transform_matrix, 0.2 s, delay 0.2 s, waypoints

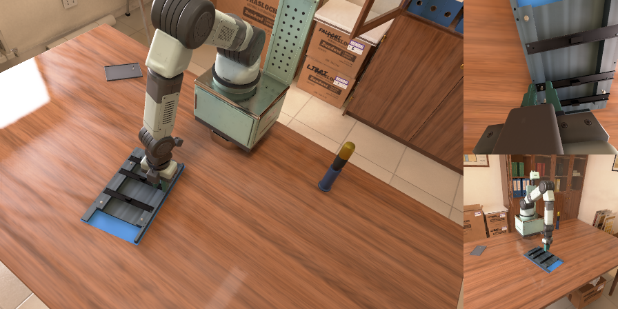R 384 -20 812, -2 -1 -100, 24 -97 0, 21. Camera 781 397 1703, -56 -28 -78, -57 81 12
matrix: 0.971 0.239 -0.015 0.384 0.239 -0.971 -0.006 -0.020 -0.016 0.002 -1.000 0.812; gripper: 0.021

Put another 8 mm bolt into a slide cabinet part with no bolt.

matrix: 0.971 0.240 -0.017 0.383 0.240 -0.971 -0.007 -0.026 -0.018 0.002 -1.000 0.816; gripper: 0.017
